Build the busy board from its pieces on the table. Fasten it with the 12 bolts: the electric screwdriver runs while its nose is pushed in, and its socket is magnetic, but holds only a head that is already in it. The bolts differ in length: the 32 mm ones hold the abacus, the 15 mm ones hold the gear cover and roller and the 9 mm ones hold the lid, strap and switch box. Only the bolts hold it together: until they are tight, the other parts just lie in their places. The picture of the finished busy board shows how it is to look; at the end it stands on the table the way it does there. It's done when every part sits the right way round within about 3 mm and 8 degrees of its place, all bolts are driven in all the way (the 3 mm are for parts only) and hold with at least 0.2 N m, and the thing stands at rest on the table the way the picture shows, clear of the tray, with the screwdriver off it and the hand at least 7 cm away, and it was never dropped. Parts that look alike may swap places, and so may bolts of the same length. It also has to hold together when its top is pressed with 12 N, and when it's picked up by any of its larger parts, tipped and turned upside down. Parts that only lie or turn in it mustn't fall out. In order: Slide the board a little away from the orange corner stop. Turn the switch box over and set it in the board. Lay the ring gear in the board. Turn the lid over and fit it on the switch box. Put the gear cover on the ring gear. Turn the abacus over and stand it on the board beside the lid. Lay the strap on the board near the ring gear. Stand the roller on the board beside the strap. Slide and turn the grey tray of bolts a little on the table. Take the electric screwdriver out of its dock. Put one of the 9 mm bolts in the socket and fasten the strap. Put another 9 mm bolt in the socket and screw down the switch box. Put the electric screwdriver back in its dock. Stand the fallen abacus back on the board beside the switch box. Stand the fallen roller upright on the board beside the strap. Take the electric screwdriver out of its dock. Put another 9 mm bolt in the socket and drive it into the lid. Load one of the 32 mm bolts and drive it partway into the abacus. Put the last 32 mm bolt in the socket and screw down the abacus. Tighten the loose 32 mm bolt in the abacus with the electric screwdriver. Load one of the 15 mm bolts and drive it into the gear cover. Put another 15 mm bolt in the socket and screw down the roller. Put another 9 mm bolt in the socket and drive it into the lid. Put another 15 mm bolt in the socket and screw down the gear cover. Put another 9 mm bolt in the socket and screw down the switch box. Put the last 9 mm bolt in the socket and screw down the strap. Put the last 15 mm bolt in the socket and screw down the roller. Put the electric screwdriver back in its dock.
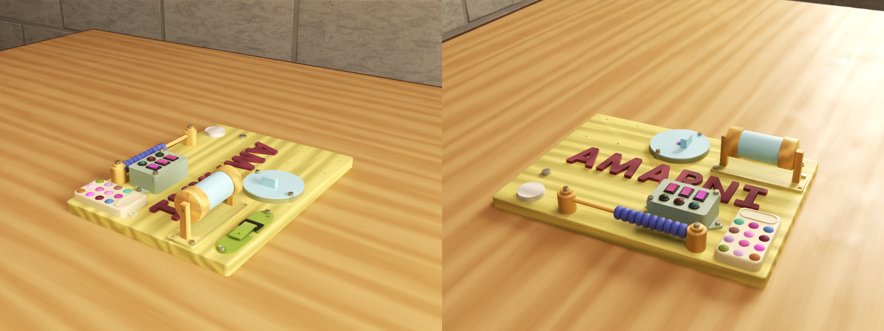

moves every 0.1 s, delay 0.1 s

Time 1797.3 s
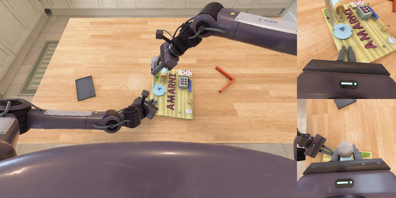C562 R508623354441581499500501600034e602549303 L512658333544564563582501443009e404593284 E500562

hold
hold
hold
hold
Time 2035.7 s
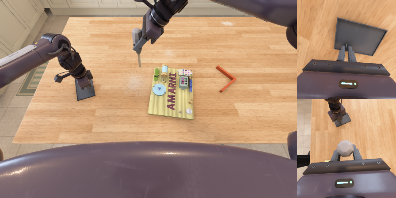C562 R490598364439579499500501600034e586538310 L423660350500600500456500590009e393569287 E500562

L501504498
L501503499
L501502499500500500503
L501501499500500500503
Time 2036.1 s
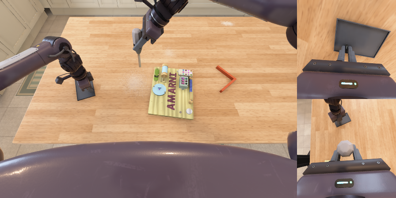C562 R490598364439579499500501600034e586538310 L423662349500600500456500590009e393570287 E500562

L501500499500500500503
L501501499500500500503
L500501499500500500495
hold
R501498499
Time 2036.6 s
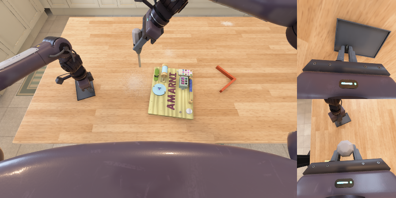C562 R490598364439579500500501600034e586538310 L423662349501600500456501590012e393570287 E500562

hold
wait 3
L499501498
L499501497
L498501497
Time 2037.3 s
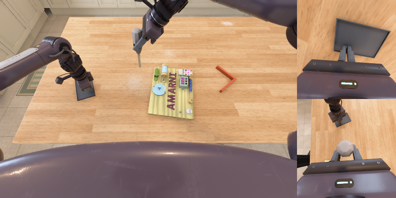C562 R490598364439579499500501600034e586538310 L423662350501600500456500590004e393570287 E500562

L498501497500500501495
hold
L498501497
hold
hold
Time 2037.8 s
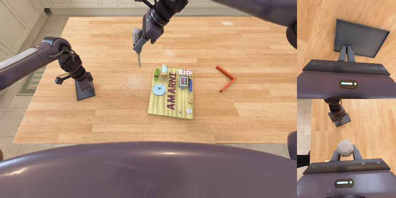C562 R490598364439579499500501600034e586538310 L422662349500600500456500590004e392570286 E500562

L499501498500500500500
hold
hold
hold
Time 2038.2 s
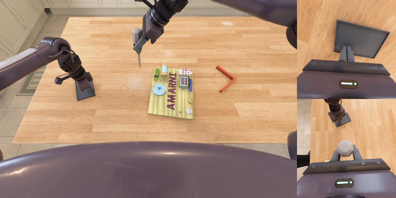C562 R490598364439579499500501600034e586538310 L422662349501600500457500590002e392570286 E500562

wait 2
L500499498
L500497498
L500493499
L501488500
L504485499502503499500
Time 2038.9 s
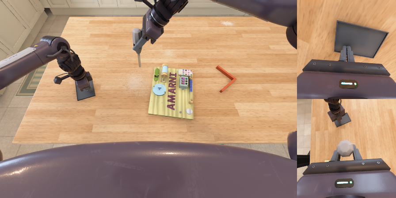C562 R490598364439579499500501600034e586538310 L422661349501600500456500590002e392570286 E500562

L508484500504508498500
L514486502508515497500e492493493
L520490504512520496500
L526493505516525496500
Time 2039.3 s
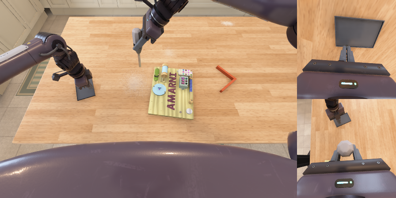C562 R491598364439579499500501600034e586538310 L426654350505600508472493596002e389567283 E500562

L529495505519528496500
L530495505520529498500
L530496505521528499500
L530496505522527501500
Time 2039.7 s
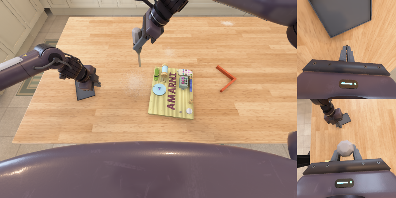C562 R491598364439579499500501600034e586538310 L438653353517594531512467594002e384566276 E500562

L530495504523527503500
L529495505524526504500
L529495505525524505500
L529495505526523507500e501505497
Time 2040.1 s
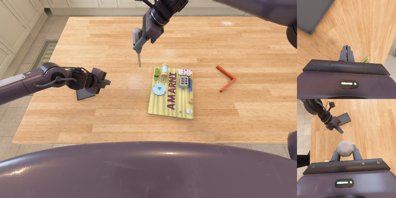C562 R491598364439579499500501600034e586538310 L451651356530580552547440565002e381567270 E500562

L529495505527522509500
L529495504528520510500
L529496503529518511500
L529495503529516512500
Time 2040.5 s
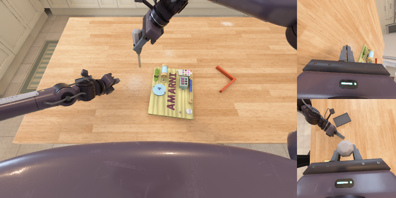C562 R490599364439579499500501600034e586539310 L464649359540560569570432519002e382571269 E500562

L529495503530515514500
L529494503530513515500
L529494502530511515500e521524517
L529493502531509516500
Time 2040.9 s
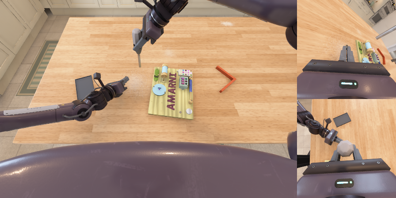C562 R490599364439579500500501600034e586539310 L476647361546536581583450475002e387580273 E500562

L528492503531507516500
L525493501528505515500
L523494499525503513500
L517495500519501510500
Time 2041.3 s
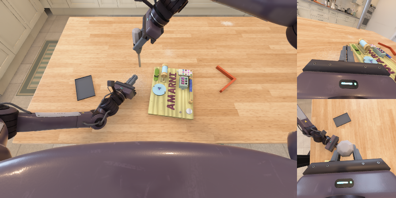C562 R490598364439579499500501600034e586538310 L488644362549510586587486452002e398591279 E500562

L511497500512501506500
L505498500506500503500
L502499499502500501500
hold
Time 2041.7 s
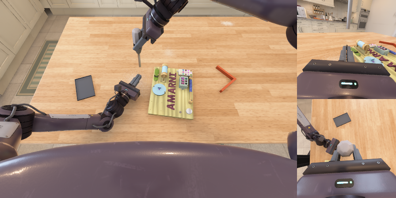C562 R490598364439579499500501600034e586538310 L492643362550500587587501451002e405596281 E500562

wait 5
L500499499500500500509
L501499500
L502498502
L503498504
L503498504
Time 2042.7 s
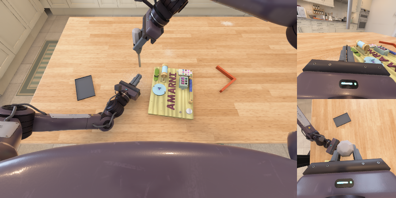C562 R490598364439579499500501600034e586538310 L492642363550500587587501450002e405596281 E500562

L502498504500500500509
L501498503
L500498501500500500509
L500499499
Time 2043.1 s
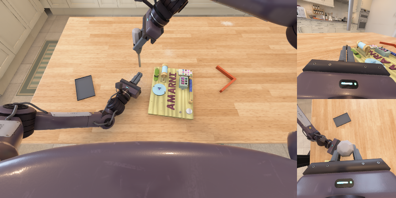C562 R490598364439579499500501600034e586538310 L493642365550500587587501450002e406596282 E500562

hold
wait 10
R501499499
R501503498
R501507498
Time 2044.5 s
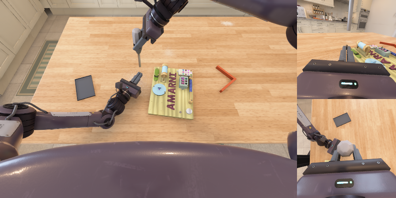C562 R490598364439579500500501600034e586538310 L493642365550500587587501450003e406596282 E500562

R501511498
R501513498
R501511498
R500507498
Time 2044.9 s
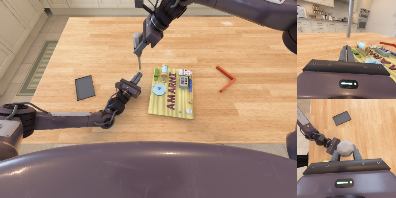C562 R491603364439579499500501600034e586541310 L493642365550500587587501450003e406596282 E500562

R500504498
R501502498
hold
hold
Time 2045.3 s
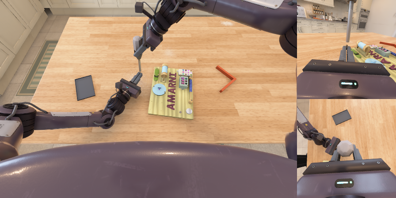C562 R490606363439579499500501600034e586543310 L493642365550500587587501450003e406596282 E500562

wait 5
L501498499
hold
L500499499
hold
hold
hold
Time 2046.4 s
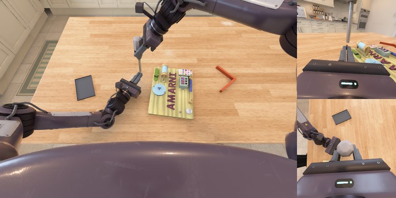C562 R491606363439579499500501600034e586543310 L493642365550500587587501450003e406596282 E500562

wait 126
R500500498
R499502497
R498503497
R499502498
R500502499
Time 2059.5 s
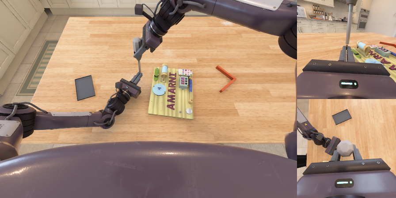C562 R490608363439579499500501600034e586543311 L493642365550500587587501450003e406596282 E500562

R501502499
R501503498
R501503498
L501498499501500500509
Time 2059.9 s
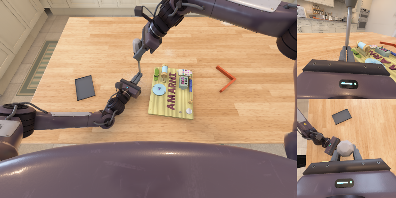C562 R490609363439579500500500600034e586544311 L493642365550500587587501450003e406596282 E500562

hold
R501498499
R501496500
R501495500
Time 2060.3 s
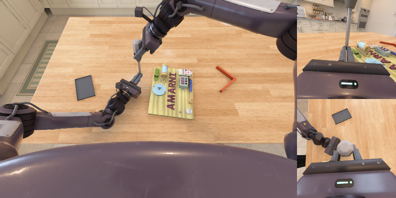C562 R490609363439579500500500600034e586544311 L493642365550500587587501450003e406596282 E500562

R501496500
R501498500
R501500499
R501503498
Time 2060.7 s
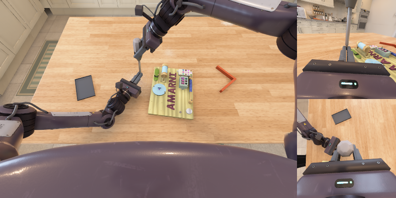C562 R490609364439579500500501600034e586544311 L493642365550499587587501450003e406596282 E500562

R501505498
R501505498e498501501 L500499499
R501505498
R501506498
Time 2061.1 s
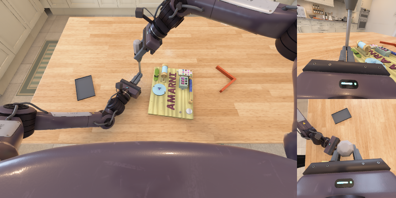C562 R490611364438579499500501600034e586545311 L493643365550500587587501450003e406596282 E500562

R501506498
R500502499
R501499499
R500498499
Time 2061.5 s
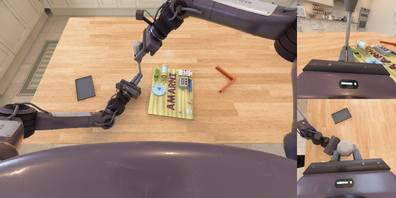C562 R490612364438579499500501600034e586545311 L493644365550501587587501450003e406596282 E500562

R500498498 L500497499
R500498498
hold
R501499498
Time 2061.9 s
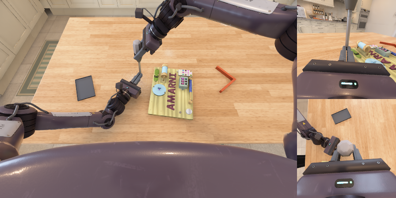C562 R490611364439579500500500600034e586545311 L493643365550500587587501450003e406596282 E500562

hold
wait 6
R500499499 L500499499500500500514
L500499499500500500513
hold
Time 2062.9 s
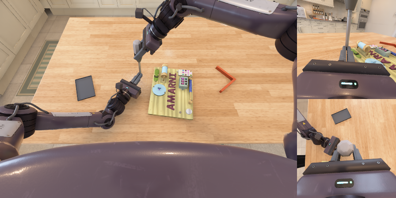C562 R490611364439579500500500600034e586545311 L493643365550500587587501450003e406596282 E500562

hold
hold
hold
hold
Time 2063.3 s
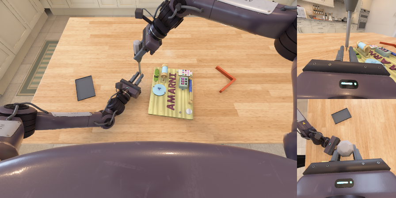C562 R490611364439579499500501600034e585545311 L493643365550500587587501450016e406596282 E500562

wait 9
R501497498
R501495498
R501490499
R501487499
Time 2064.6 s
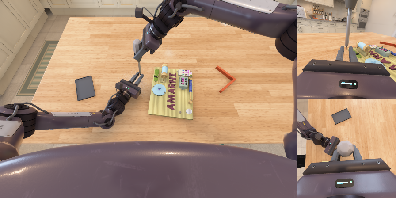C562 R490610364439579499500501600034e586545311 L493643365550500587587501450016e406596282 E500562

R502487499
R501489499
R501493499
hold
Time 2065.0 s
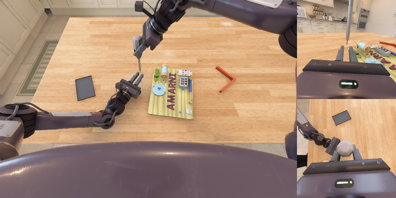C562 R490605364439579499500501600034e586542311 L493643365550500587587501450016e406596282 E500562

hold
hold
hold
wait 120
R502496499
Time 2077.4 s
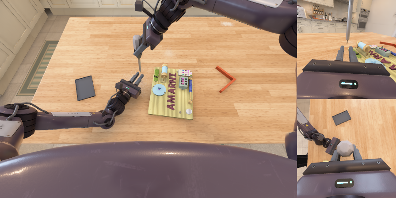C562 R490605364439579499500501600034e586542311 L493643365550500587587501450016e406596282 E500562

R505494499
R513493498
R523494497
R533496496e520496490
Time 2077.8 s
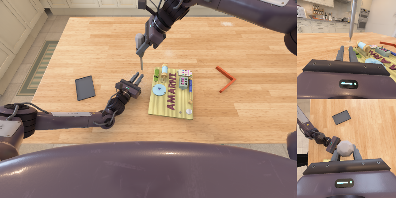C562 R494604364439579500500500600034e588542310 L493643365550500587587501450016e406596282 E500562

R540498497
R543499497
R542500496
R539503497
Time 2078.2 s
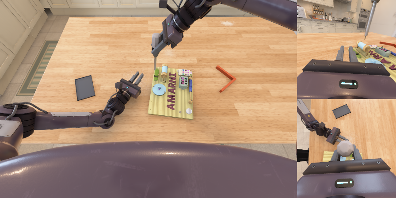C562 R511603363439579500500500600034e599540304 L493642365550500587587501450016e406596282 E500562

R534507498
R524513498 L500499499
R514518498
R506523498e499507502
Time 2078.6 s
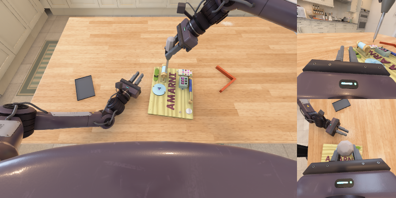C562 R524607363438579499500501600034e606542299 L493642365550500587587501450016e405596282 E500562

R501525499 Le502499503
R499524499e495509504
R500522498
R499513499
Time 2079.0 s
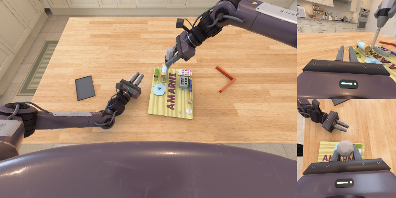C562 R525620363438579499500501600034e606548299 L493643365550500587587501450016e406597282 E500562

R500512497
R500504499
R501502499
hold
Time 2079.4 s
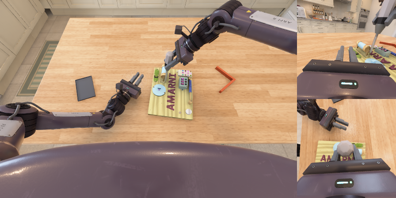C562 R525625363439579500500501600034e606550300 L493644365550500587587501450016e406596282 E500562

hold
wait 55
R500499498
R500500498
hold
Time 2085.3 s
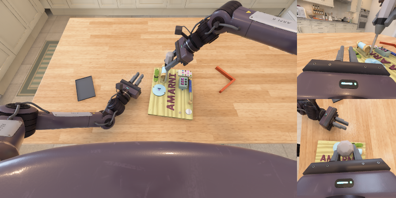C562 R525625362439579499500501600034e606550300 L493644365550500587587501450016e406596282 E500562

R500500499
R500500499
R500500498
R500500498
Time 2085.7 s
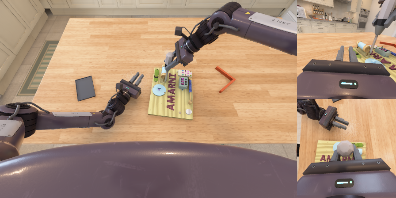C562 R525626362439579499500501600034e606550300 L493644365550500587587501450016e406596282 E500562

R500501498
hold
hold
R500502499
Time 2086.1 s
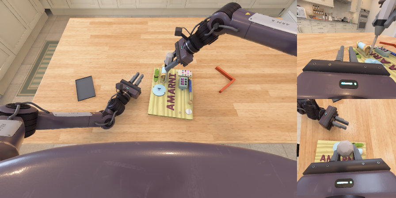C562 R525626363438579500500500600034e606550300 L493644365550500587587501450016e406596283 E500562

hold
hold
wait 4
R500499499
R500496499
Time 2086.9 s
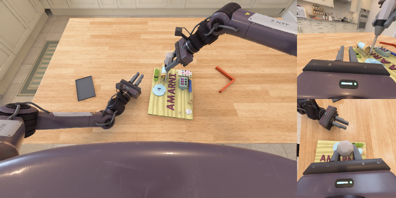C562 R525626363438579500500501600034e606550300 L493644365550500587587501450016e406596283 E500562

R500495499
hold
hold
R500499499
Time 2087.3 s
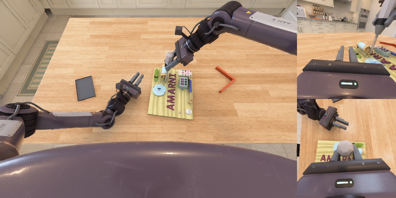C562 R525625362439579499500501600034e606550300 L493644365550500587587501450016e406596282 E500562

R501500499
R501501499
R500500499
R500500499
